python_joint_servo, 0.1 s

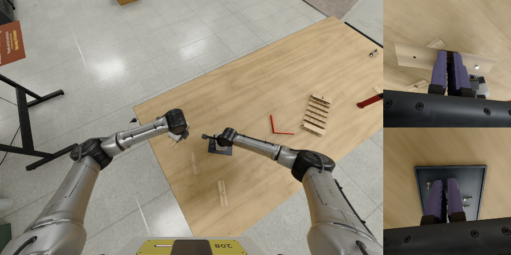R joints 42 35 -87 88 59 -53 -34, 423 -141 789, 0 25 -97, 100 0 0, 6. L joints 47 24 -71 105 52 -98 -54, 429 58 962, -1 -1 -100, 82 -58 0, 7. Torso joints 488. Base. Head 0 69. Camera 216 0 1612, 37 0 -93, 0 -100 0
right.servo_j([0.741, 0.616, -1.518, 1.538, 1.025, -0.929, -0.591])
right.gripper.move(0.006)
left.servo_j([0.813, 0.419, -1.241, 1.835, 0.905, -1.703, -0.936])
left.gripper.move(0.007)
torso.move(0.488)
base.move(0.000, 0.000, 0.000)
head.move(0.000, 1.196)

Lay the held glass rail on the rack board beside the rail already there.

right.servo_j([0.733, 0.623, -1.508, 1.563, 0.991, -0.922, -0.543])
left.gripper.move(0.000)
